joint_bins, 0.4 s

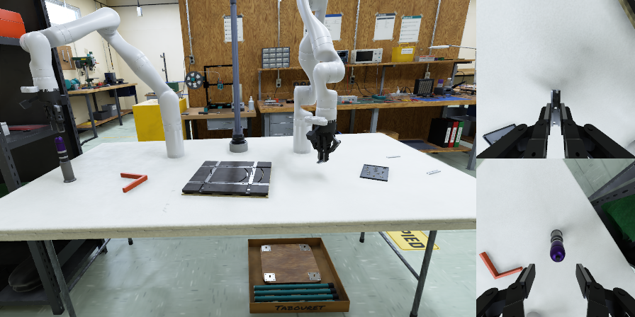R joints -79 33 -43 84 23 71 175, 349 -713 236, 0 0 -100, -62 -79 0, 62. L joints 9 25 13 124 -9 34 62, 391 341 90, -4 1 -100, -78 -62 2, 13. Camera 1373 41 430, -94 -3 -33, -2 100 -4

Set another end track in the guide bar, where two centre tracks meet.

128 128 128 128 128 128 128 185 169 124 107 135 137 125 140 25
